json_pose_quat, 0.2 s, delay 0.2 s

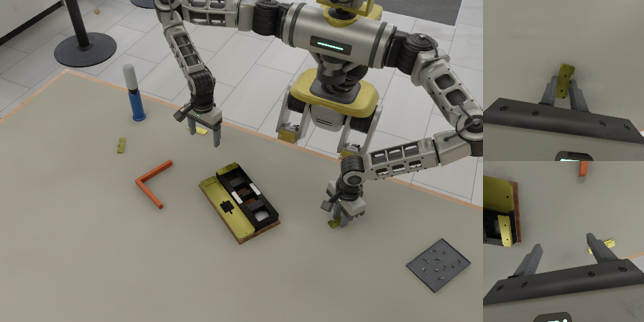R 327 -298 837, 1 0 -100, -16 -99 0, 86. L 391 180 772, 0 1 -100, -59 -81 -1, 24. Base. Camera 1163 249 1799, -61 -30 -74, -45 89 0
{"right": {"position": [0.327, -0.298, 0.837], "rotation": [0.000, 0.997, -0.079, 0.006], "gripper": 0.086}, "left": {"position": [0.391, 0.180, 0.772], "rotation": [0.004, -0.951, 0.309, 0.001], "gripper": 0.024}, "base": [0.000, 0.000, 0.000]}

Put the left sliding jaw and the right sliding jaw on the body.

{"right": {"position": [0.263, -0.361, 0.836], "rotation": [0.003, 1.000, -0.008, 0.001]}, "left": {"position": [0.390, 0.180, 0.771], "rotation": [0.005, -0.951, 0.310, 0.001], "gripper": 0.000}}
